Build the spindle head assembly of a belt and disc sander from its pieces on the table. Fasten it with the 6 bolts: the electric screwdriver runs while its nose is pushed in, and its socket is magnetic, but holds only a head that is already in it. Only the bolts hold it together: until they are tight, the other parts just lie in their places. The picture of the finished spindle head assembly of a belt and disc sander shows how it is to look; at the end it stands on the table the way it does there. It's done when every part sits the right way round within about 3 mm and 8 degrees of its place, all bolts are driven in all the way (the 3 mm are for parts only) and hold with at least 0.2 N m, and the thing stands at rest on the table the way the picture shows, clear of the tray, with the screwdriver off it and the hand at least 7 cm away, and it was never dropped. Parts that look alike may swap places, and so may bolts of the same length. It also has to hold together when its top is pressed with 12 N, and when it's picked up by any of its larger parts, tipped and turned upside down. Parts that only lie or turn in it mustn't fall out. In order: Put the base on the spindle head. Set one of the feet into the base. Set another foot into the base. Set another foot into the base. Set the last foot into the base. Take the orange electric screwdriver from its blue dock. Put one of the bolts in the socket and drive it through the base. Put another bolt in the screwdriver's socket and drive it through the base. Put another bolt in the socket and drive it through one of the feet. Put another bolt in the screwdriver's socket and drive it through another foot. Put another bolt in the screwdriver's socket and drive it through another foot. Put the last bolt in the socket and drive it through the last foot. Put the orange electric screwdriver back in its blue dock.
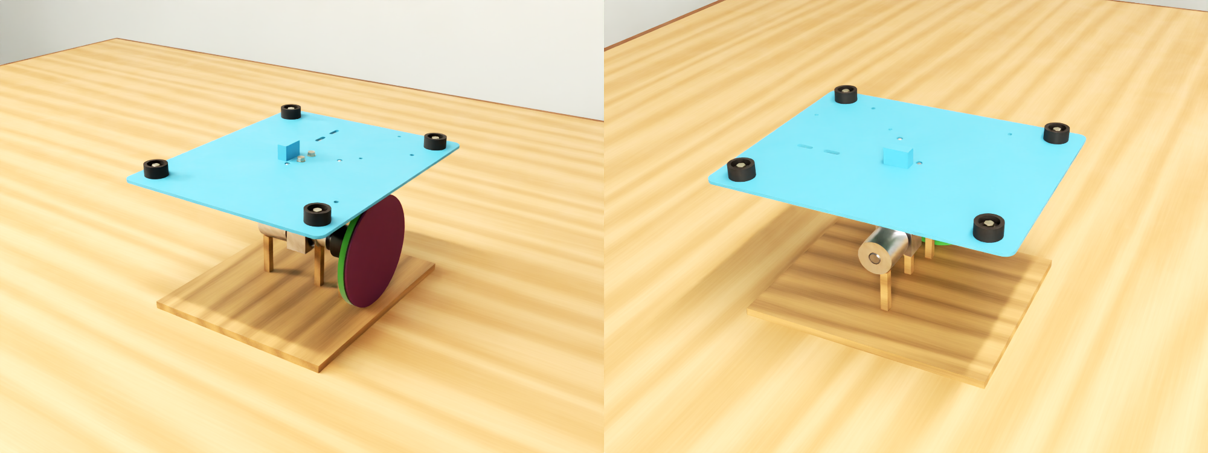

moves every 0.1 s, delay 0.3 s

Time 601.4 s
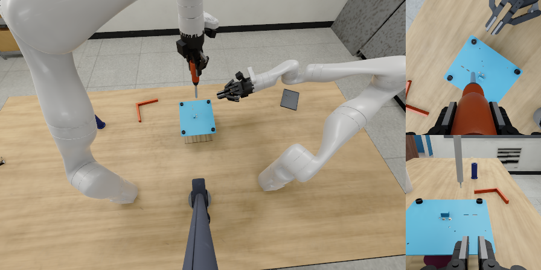C562 R524662390407536491490500600010e656602356 L493616381502600501564500423037e436540324

R549511519499509484500 L528529521
R551512518499510484500 L520523515
R551512518499510484500 L510517508
R550513517498509484500 L503508503
R549514518497509484500
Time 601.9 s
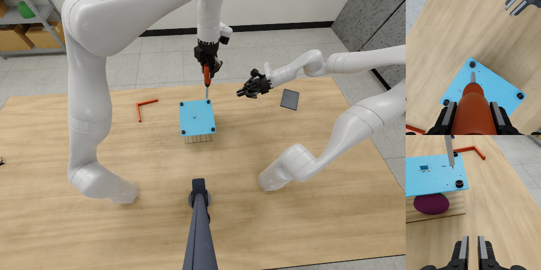C562 R551667398420560506507500600010e653577340 L507629391501600501564499423037e448551336

R548513519496510484500 L499499500
R548512519496510484500
R548512519496509484500
R548513518495509484500
R547512518494510485500
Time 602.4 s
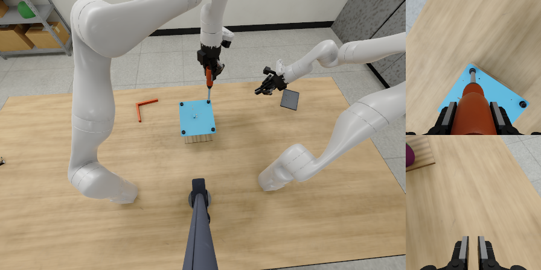C562 R577674407442580514525501597010e643563335 L508632392502600501564500423037e450553337

R546512519494510485500
R548514518494509485500
R548515518493509485500
R549517517492510485500
R547518517492509486500
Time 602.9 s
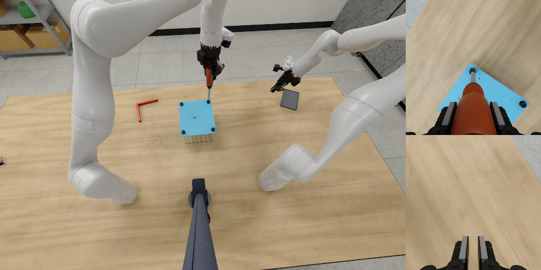C562 R603680417468594513542502591010e631557342 L508632392502600501564500423037e450553337

R544521515492508487500
R539523513493507488500
R525523509495505492500
R512519505
R502512502499501498500
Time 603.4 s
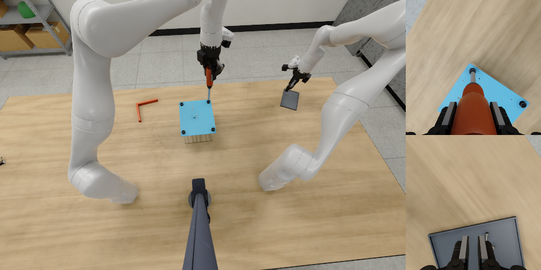C562 R628689425492600503557502582010e624563356 L508632392502600501564500423037e450553337

hold
hold
hold
hold
hold
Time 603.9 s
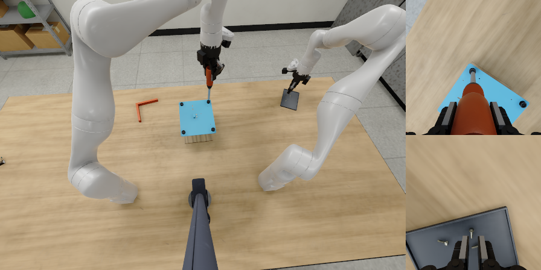C562 R633695426498600499560502580010e622569364 L508632392502600501564500423037e450553337

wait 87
R500501500
R500508499500499500500
R500515497
R500516497500499500500
R501509499
R501505500
R500504500
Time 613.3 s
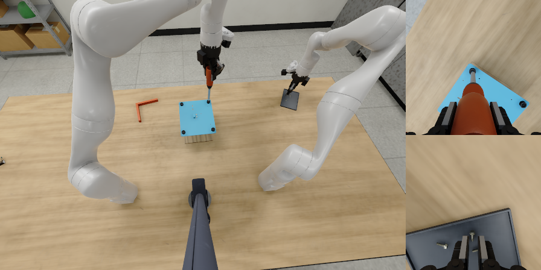C562 R633699426498600499559502580010e623571365 L508633392502600501564500423037e450553337

R500502500
R500500500500500500497
hold
hold
hold
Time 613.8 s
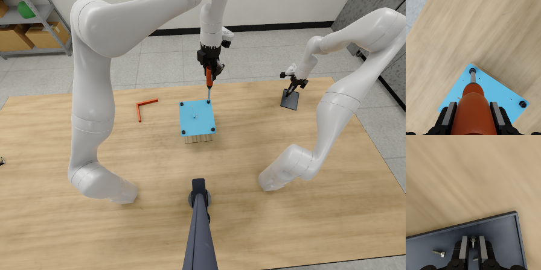C562 R633702426498600500559501581010e623572366 L508632392502600501564500423037e450553337

hold
R500500502
R500500503
R501500506
R501500508
R501500510
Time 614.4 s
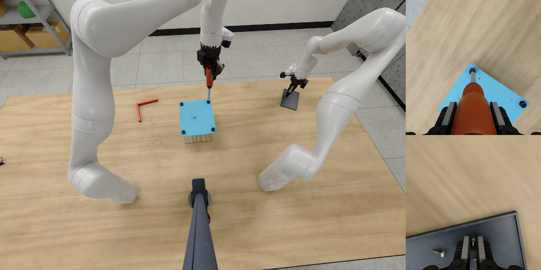C562 R633702426498600500559502581006e624572366 L508632392502600501564500423037e450553337

R501501509
R501501507
R501500505
hold
R500500501500500500504
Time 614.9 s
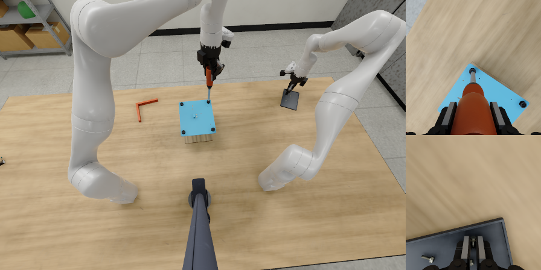C562 R634702430498600499559502581007e623575368 L508633392502600501564500423037e450553337

R500500500
hold
hold
hold
hold
